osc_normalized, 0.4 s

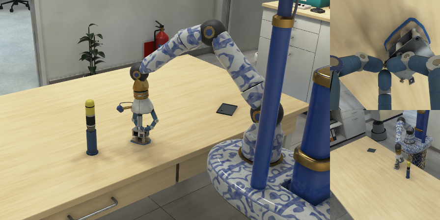R 483 219 59, -11 -2 -99, 63 -77 -6, 7, tips 0 -12 132, 10 5 132, -10 5 132. Base. Camera -750 1092 884, 71 -56 -43, -61 -79 3

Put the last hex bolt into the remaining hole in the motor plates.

[-0.001, -0.003, 0.002, 0.000, 0.000, 0.000, 0.74, 0.000, -0.023, 0.000, 0.022, 0.015, 0.002, -0.021, 0.017, 0.000, 0.000, 0.000, 0.000]
